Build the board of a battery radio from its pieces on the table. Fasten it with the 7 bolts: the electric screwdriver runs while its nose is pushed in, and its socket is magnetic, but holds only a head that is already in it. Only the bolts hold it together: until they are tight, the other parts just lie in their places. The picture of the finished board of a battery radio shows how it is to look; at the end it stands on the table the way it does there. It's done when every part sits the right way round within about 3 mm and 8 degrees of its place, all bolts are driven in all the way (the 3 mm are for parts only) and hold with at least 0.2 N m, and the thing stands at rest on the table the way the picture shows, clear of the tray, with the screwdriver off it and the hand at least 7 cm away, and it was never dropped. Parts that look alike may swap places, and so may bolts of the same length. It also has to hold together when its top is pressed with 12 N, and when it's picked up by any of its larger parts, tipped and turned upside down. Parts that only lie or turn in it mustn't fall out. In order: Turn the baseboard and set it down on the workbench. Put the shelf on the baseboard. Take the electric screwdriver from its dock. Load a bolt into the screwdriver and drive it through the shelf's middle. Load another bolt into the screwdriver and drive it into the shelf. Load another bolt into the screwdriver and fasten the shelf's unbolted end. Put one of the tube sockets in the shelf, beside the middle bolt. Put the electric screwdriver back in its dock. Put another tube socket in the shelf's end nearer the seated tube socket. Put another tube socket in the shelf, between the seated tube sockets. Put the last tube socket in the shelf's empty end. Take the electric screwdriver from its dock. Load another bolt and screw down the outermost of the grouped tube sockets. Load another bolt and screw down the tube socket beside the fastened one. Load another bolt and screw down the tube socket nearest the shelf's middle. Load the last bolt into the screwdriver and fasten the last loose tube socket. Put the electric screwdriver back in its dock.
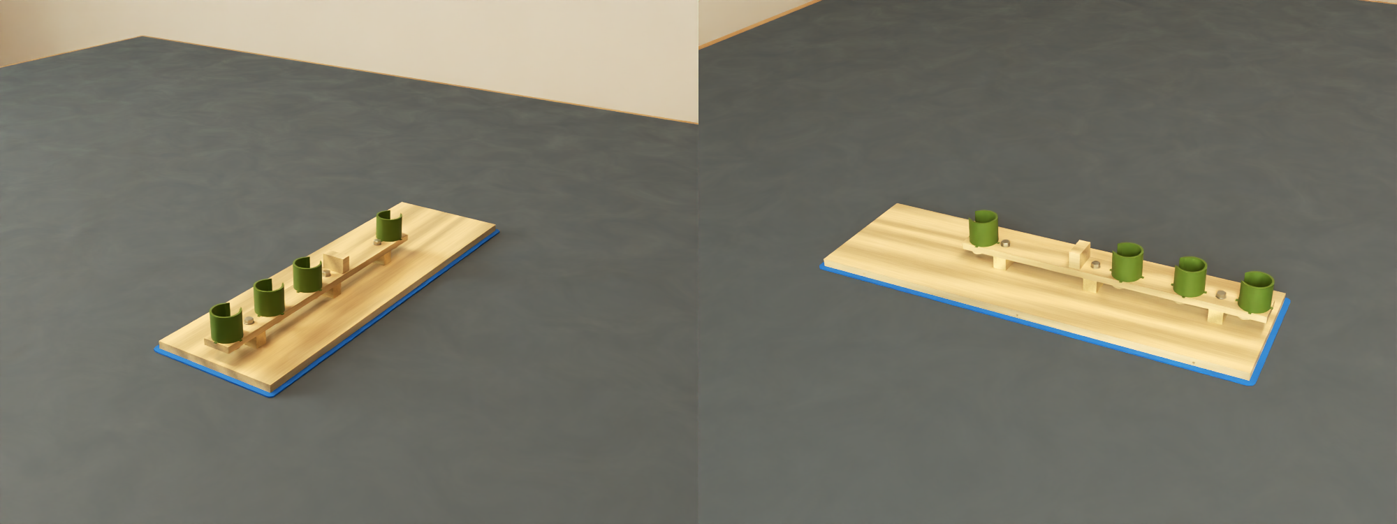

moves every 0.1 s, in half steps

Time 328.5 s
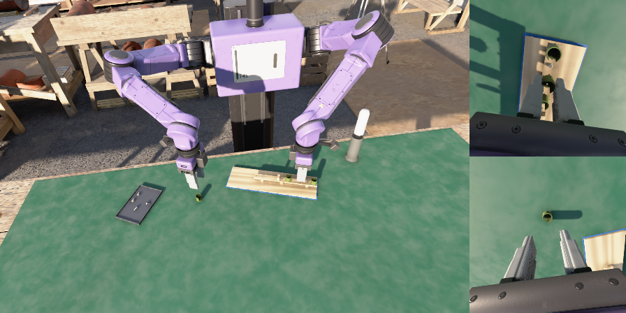C543 R455672402501600500529500596038e399599463 L541685414500600500476500403019e592585463

hold
hold
R500500500500500500500
hold
hold
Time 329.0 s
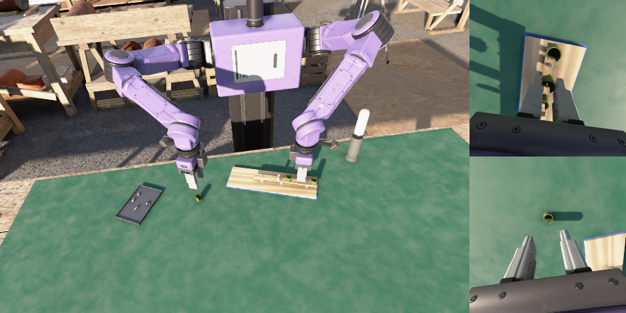C543 R454672402500600500528500596038e399599462 L541685414500600500476500403019e592585463

hold
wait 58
R500502500
R500506500 L500502500
R498514502500502500500
R498526504 L500506500
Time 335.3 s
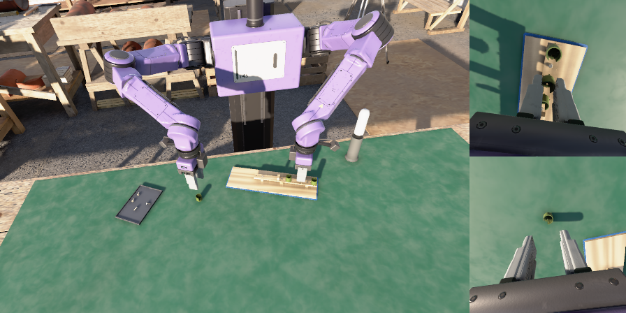C543 R454673402500600500528500596038e399599462 L541685414500600500476500403019e592585462

R495540506498504500500 L500508500
R493552505 L500510500
R493560505498504500500 L500510500
R493562505 L500510500
R494560503500504500500 L500510500
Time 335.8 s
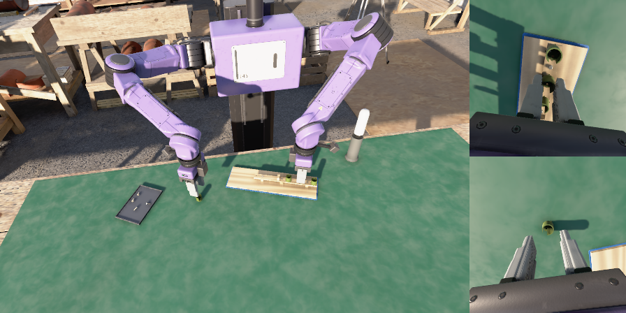C543 R453684403500600499531501595038e399602462 L541687414500600500476500403019e592586462

R496554504e501524494
R498544502 L500506500
R500536500
R498530500
R500522498
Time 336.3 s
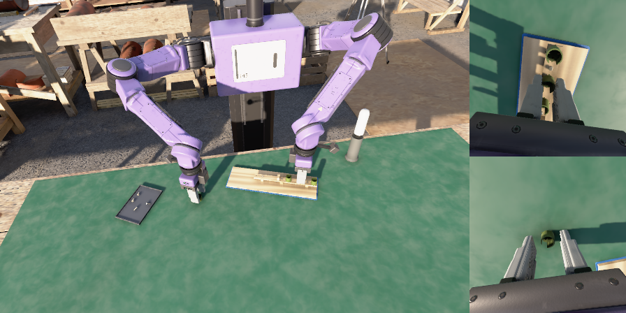C543 R452691403500600500532500595038e399606460 L541688414501600500476500403019e592587462

R500514500
hold
R500502500
hold
R500500500500500500477
hold
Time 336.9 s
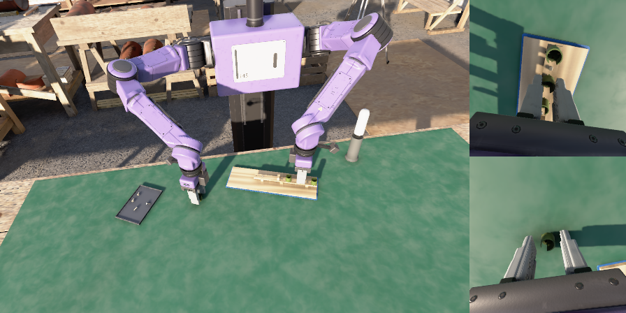C543 R452693403500600499532501595029e400607460 L541688414501600500476500403019e592587462

hold
hold
hold
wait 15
L500502500500500500514
R500494498 L500502500500500500510
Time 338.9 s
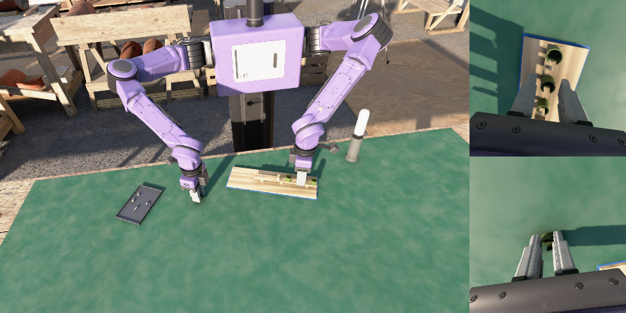C543 R452693403500600500532501595019e400607460 L541688414501600500476500403033e592587462

R500486498
R500470500
R502456502500502500500
R508444505500510500500
R519438508500524500500
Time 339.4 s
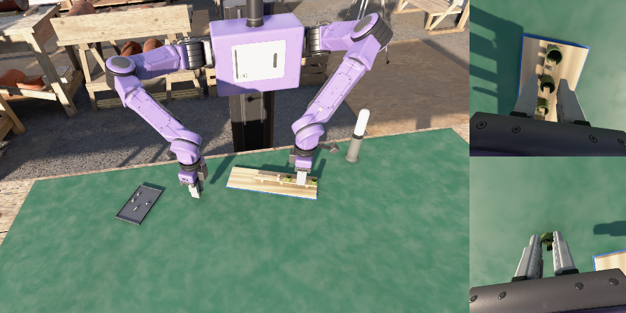C543 R453686403500600499534501594019e399604461 L541688414501600500476500403029e592587462

R533440512500542500500e508472499
R549448515500560500500
R566460523500582500500 L500496502
R581472529500600500500e541458476 L500490500
R595484534500616498500 L500480500
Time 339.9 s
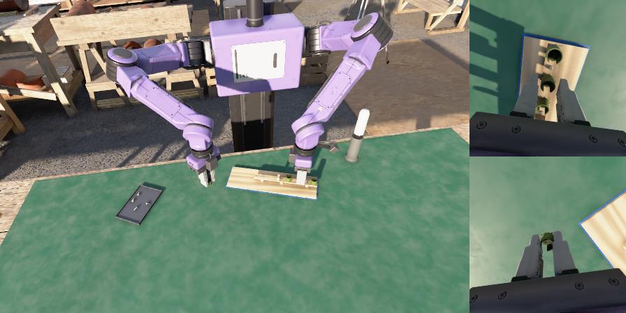C543 R464677408499600499574501567019e403597460 L541687414501600500476500403029e592586462

R602490539500626498500 L500468500
R606494540500632498500e576448468 L504450502
R606494542500636498500 L508436505500504500527
R604496541500636498500e589448475 L515422510500508500500
R604496539500634498500 L525414515500514500500
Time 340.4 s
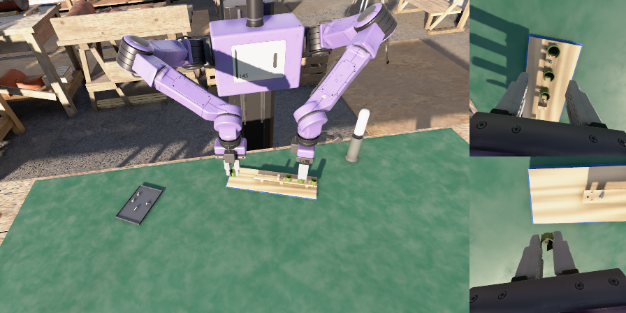C543 R485676415499600500598501482019e418586453 L542676414500600499474500403056e594581465

R598498539500626498500e596450486 L538406522500520500500
R591502534500616498500 L549402527500524500500
R575510528500598498500 L559398534502530500500e572468562
R560520523500580498500 L566396539502534500500
R542530517500556500500e555494492 L572398542502538500500
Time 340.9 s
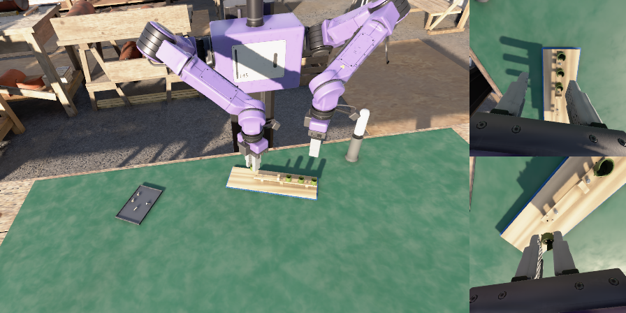C543 R502678422500600501562501422019e437578451 L553656420500600499457499410056e606574476

R529536511500538500500 L578404543502540500500
R517536506 L581414547500542498500
R508534503 L583424549502542498500
R502528502 L587436552500544498500
R500520502 L589446554502546498500
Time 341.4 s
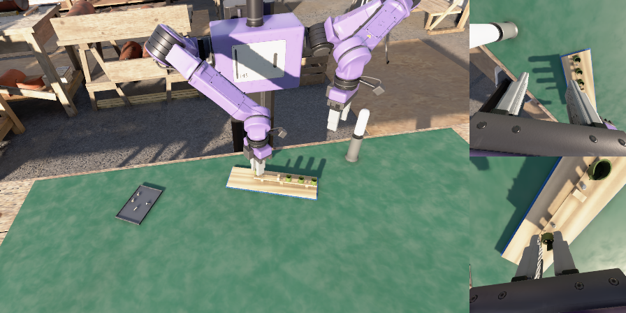C543 R505684423499600501552501415019e443579449 L569640430500600499433499426056e621572492

L591458556502548498500e572542578
L593468556502548498500
L591480554502546500500
L587488550502544498500
L574496544502538498500
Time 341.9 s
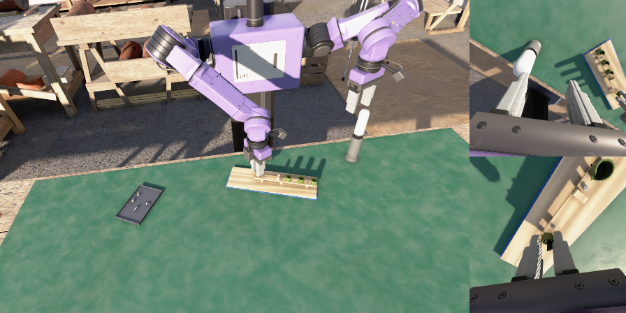C543 R505685423499600501553501415019e443580449 L585635439499600499415499448056e634582507

L562498537502532498500
L545500527502524498500
L532500520502516498500
L517500510500510498500
L508500505
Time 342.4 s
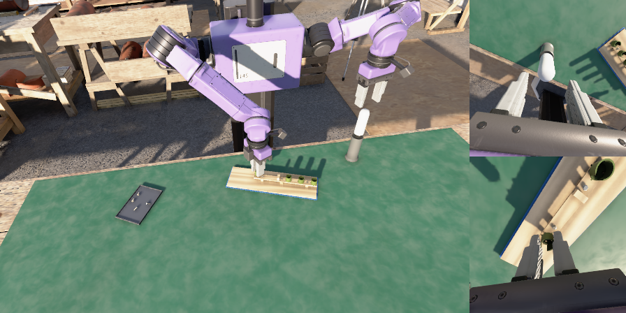C543 R505685423499600501553501415019e443580449 L595634445500600499407500463056e639589515

L502502502500502500500
hold
hold
L500500500
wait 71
R500502500 L500502500
L500508500
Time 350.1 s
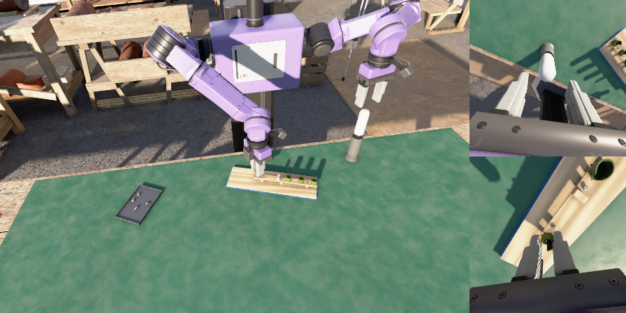C543 R505685423499600501553501415019e443580449 L595635445500600500407500464056e639590515

R500506500 L500516500
R500506500 L500526500
R500510500 L500538500
R500510500 L500550500
R500510500 L500562500
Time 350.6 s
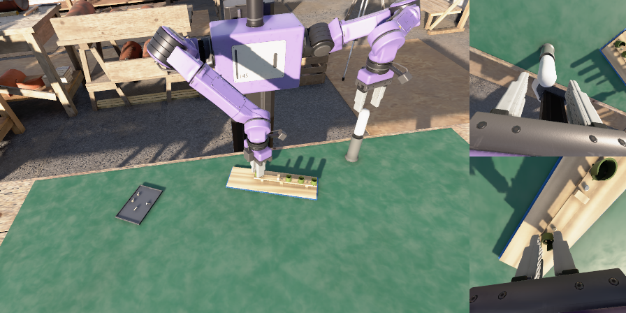C543 R505687423499600501553501415019e444581449 L595640445500600500407500464056e640592515

R500508500 L500568500
R500506500 L502572500
R500506500 L502572502
L502564502
R500502500 L500552502
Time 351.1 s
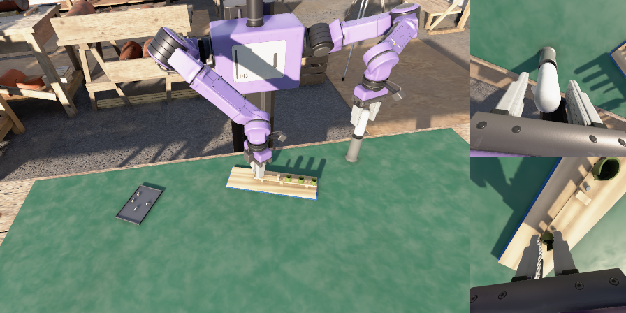C543 R505688423499600500553501415019e444581448 L595654445500600500407500464056e641597514

L500536500
L498524500
L500512500
L500506500
hold
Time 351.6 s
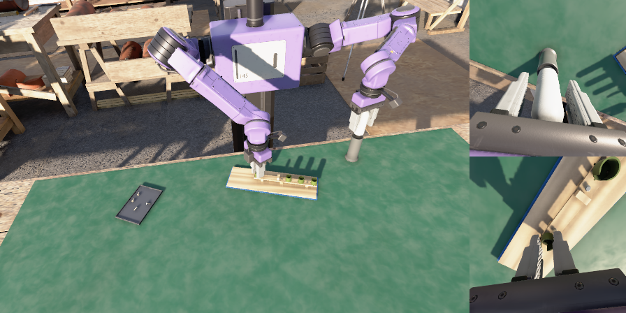C543 R505688423499600500553501415019e444581448 L595659445500600500407500464056e642598514

hold
L500500500500500500460
L500500500500500500460
L500500500500500500464
hold
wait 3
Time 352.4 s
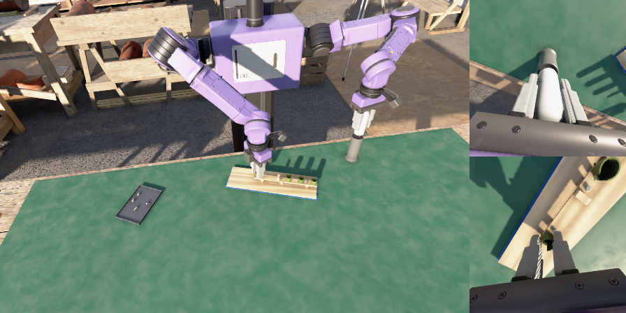C543 R505688423499600500553501415019e444581448 L595659445500600499407500464032e642599514

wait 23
R500502500500500500515
R500502500500500500510
hold
hold
hold
R500496500
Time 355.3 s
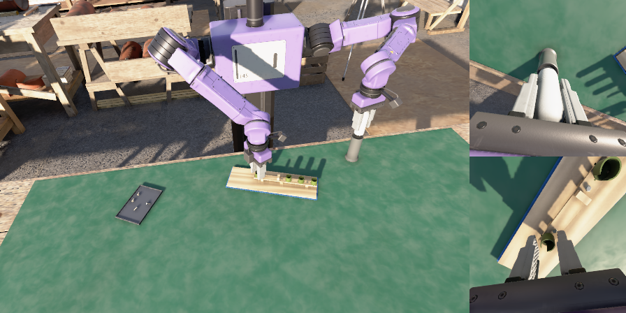C543 R505688423499600501552501415029e445581448 L595659445500600499407500464032e642599514

R500492500
R500480500
R500468500e485488506
R496456500
R488448497500500500480
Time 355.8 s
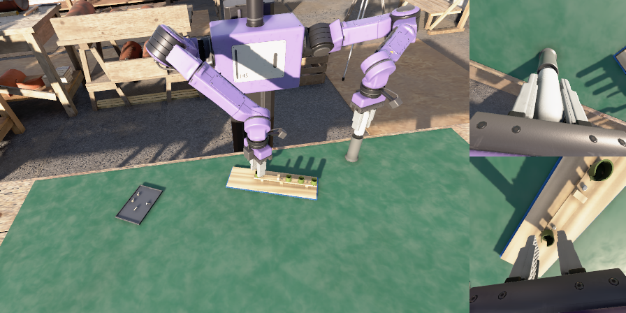C543 R505684423500600500553501415029e443579449 L595659445500600499407500464032e642598514

R473448493
R455454487500498500500
R432466481500496500500e435490521
R410480476500494502500
R391490470498492502500e411508523
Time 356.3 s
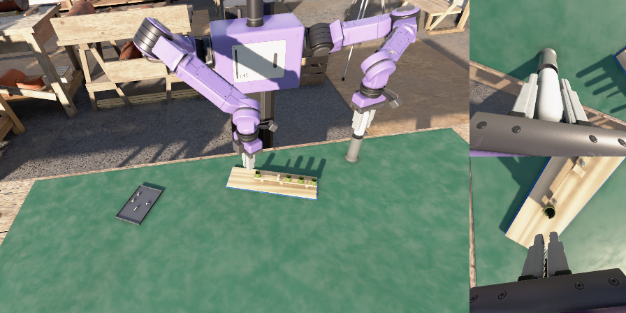C543 R495675420500600500554500416009e433576454 L595659445500600499407500464032e642599514

R375500466498492504500
R367504466498492504500e404518530
R363508465498492504500
R363508465500490504500e410528537
R365508463498490504500
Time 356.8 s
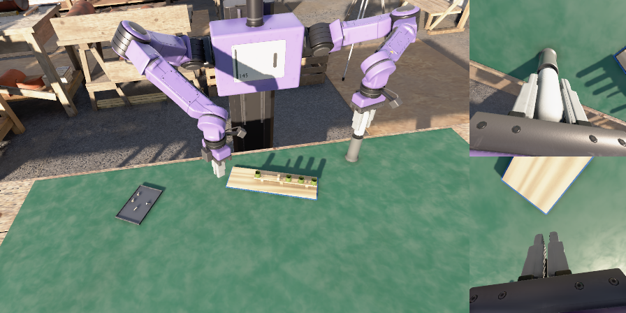C543 R472676414498600498558500419009e414579460 L595659445500600499407500464032e642598514

R365508463498490504500e421534540
R365510463498492504500
R363510463500492504500
R361508463498492504500e439538542
R361508463498490504500
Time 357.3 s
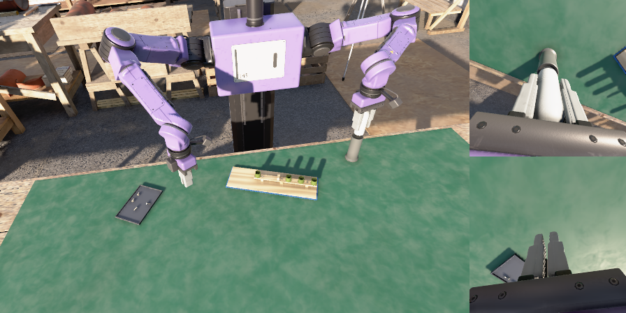C543 R443678406497600497564500423009e400585468 L595659445500600499407500464032e642598514

R361510463498490504500
R363510463498490504500e461540530
R363510463498492504500
R369512464498492504500
R375512466500492504500
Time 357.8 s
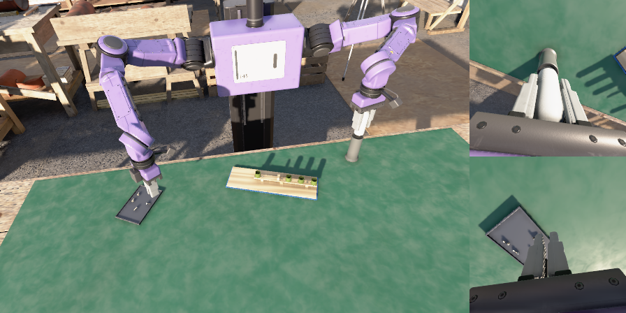C543 R415680398496600495569499427009e391593474 L595659445500600500407500464032e642599514

R392516472500492504500e488528503
R410520476
R433526483498496502500
R453530487
R475530491498498502500
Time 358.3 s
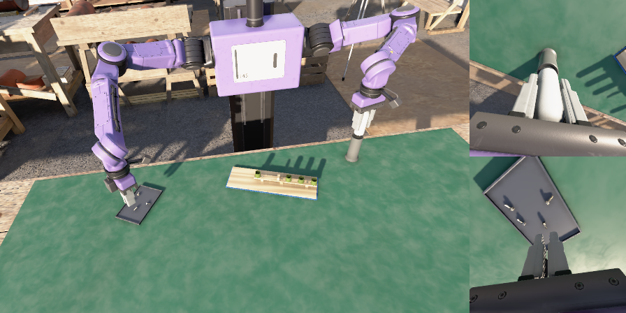C543 R398684394495600495572500430009e390598474 L595659445500600500407500464032e642599514

R488528495
R496522498
R498516498
hold
R500504500
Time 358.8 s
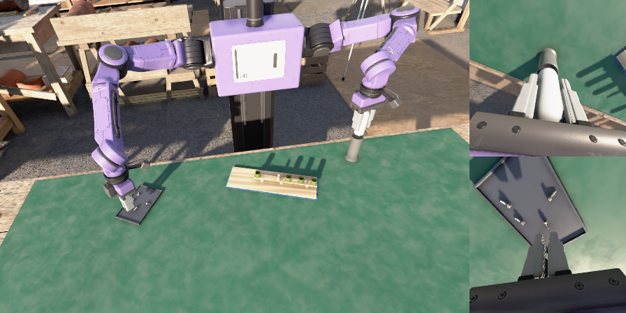C543 R396688393494600494572500431009e391599472 L595659445500600500407500464032e642598514

hold
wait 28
R500502500500498500500
R502506500500496500500
R502512498500492500500
R502518498500488500500
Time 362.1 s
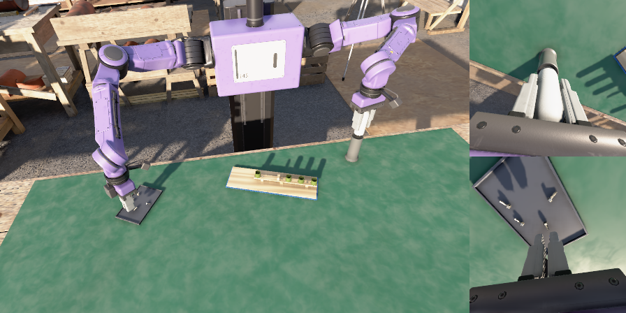C543 R396689393494600494573500431009e391599472 L595659445500600500407500464032e642598514

R502522498500488500500
R502522498500488500500
R502520500
R500518500
R500514502
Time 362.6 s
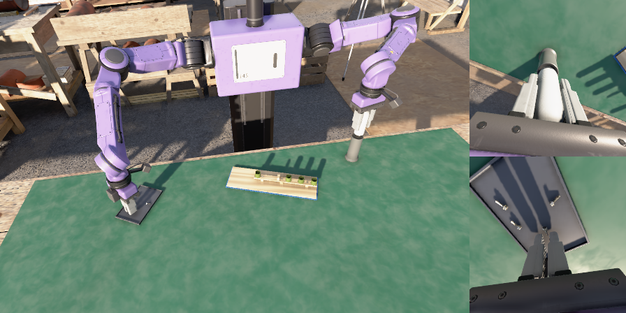C543 R397693393495600494578500437009e391601471 L595659445500600500407500464032e642598514

R500510500
hold
hold
hold
R500502500500500500503
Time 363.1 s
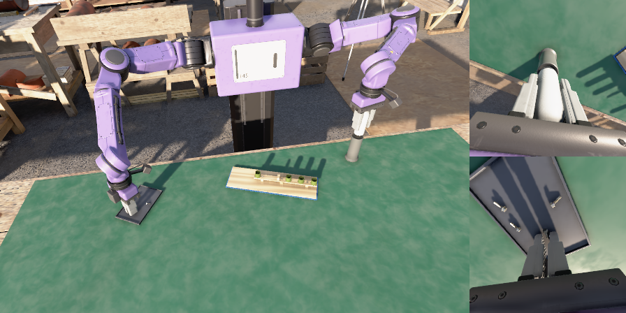C543 R397694393495600494578500437009e392601470 L595659445500600499407500464032e642598514

R500502500500500500503
R500502500500500500495
hold
R500502500500500500495
hold
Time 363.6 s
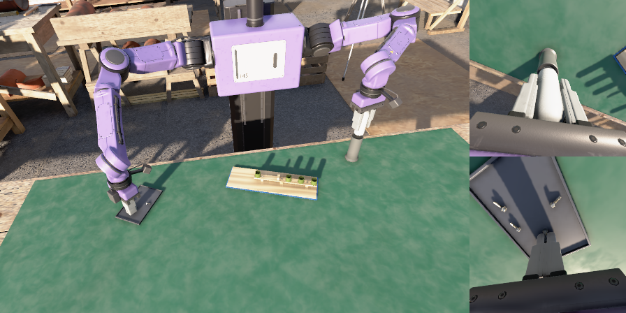C543 R397694393495600494578500437001e392601470 L595659445500600499407500464032e642599514

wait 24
R500500500 L500498500
R500496500 L500494498
R500490500 L500486498
R498480500 L500468500
R500468500 L498450500
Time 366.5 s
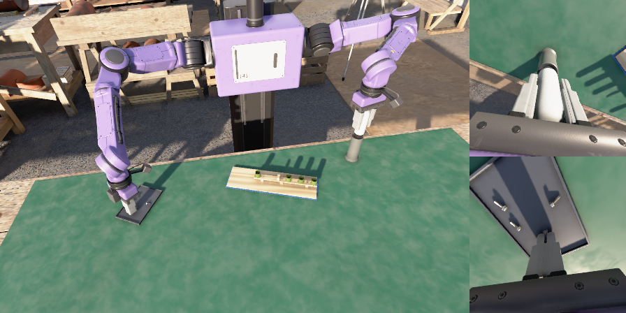C543 R397693393494600494578500437001e391601471 L595658445500600500407500464032e641598514

R508456501500502498500e493492513 L500428500
R520450500501504494500 L500412500
R540452500503506488500 L500400500
R562460501504508480500 L498396500e490464499
R592472502507512473500 L494396497
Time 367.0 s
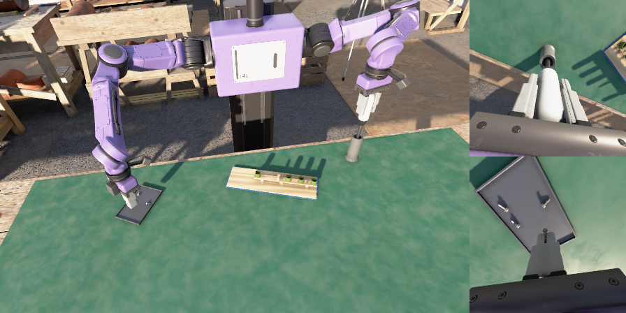C543 R400685393498600494576498435001e391598473 L595643445500600499407500464032e640593515

R618482503510516465500e512496483 L491402493
R637492503512520459500 L478414484
R645496501513520457500 L461428472
R651496500515520455500 L438452455
R653496500515520455500e525512469 L418472439
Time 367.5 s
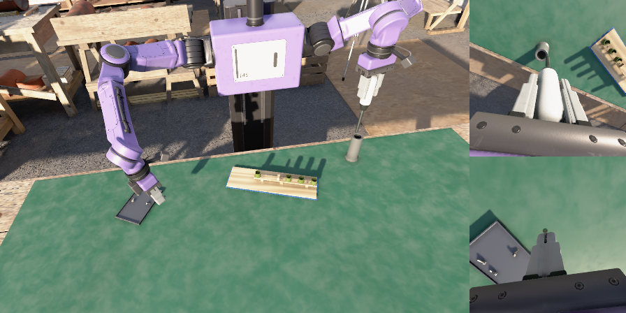C543 R424682393521598500566485427001e394598468 L591626442500600500407500464032e635581511

R653496502517520456500 L403488425
R653496502519520456500 L394496418
R651494502521520456500 L386500415
R651494502521520456500 L384502415
R649494502523518456500e532532461 L382504415e406478403
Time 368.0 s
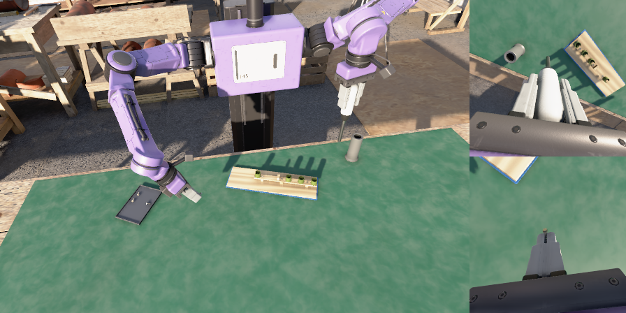C543 R458681393552585507548478415001e401600461 L570624426501600500407501464032e619570493

R649492500523518456500 L384504415
R649492500525516456500 L382504415
R647492500525516456500 L382504415
R647492502527514457500 L384504415
R647490502527514459500e550558465 L388506416
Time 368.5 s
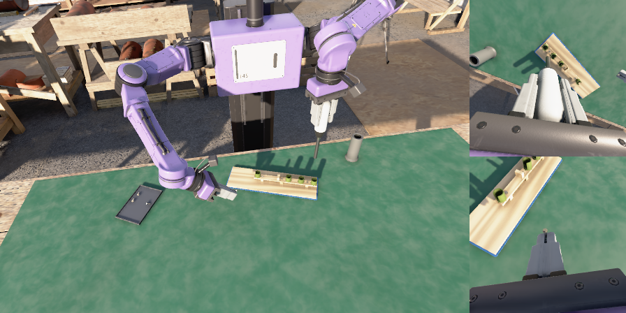C543 R487680393575565513533481407001e409608452 L547625409500600500407501464032e597569475

R647490502529514459500 L398510423e386534436
R647490502529512459500 L411516432
R639488499528510461500e565564471 L431520446
R629490498526508465500 L452530463e445530470
R609492498521508470500 L472532479
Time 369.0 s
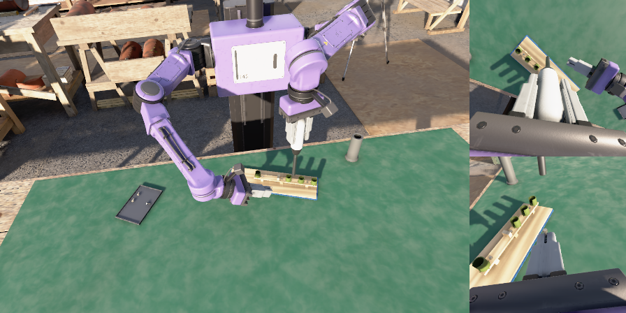C543 R515678393590540518523493403001e422620446 L529628396500600500407500464032e577577464

R589492499517506474500 L487530491
R562498501512504481500 L496526498
R542498500509502487500 L500518500
hold
hold
